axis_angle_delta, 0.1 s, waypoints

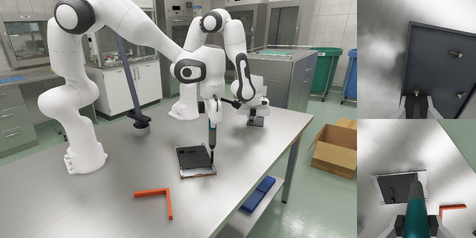R 525 -27 229, 0 1 -100, 70 -71 -1, 31. L 440 519 18, -1 0 -100, 86 51 -1, 9. Camera 964 -655 585, -64 65 -41, 73 69 -5

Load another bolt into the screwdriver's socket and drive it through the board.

right position: 0.0 0.2 0.1; rotation: 0.55 -0.20 -0.81 0.2; gripper: 0.0
left position: 0.0 0.1 0.0; gripper: 0.9
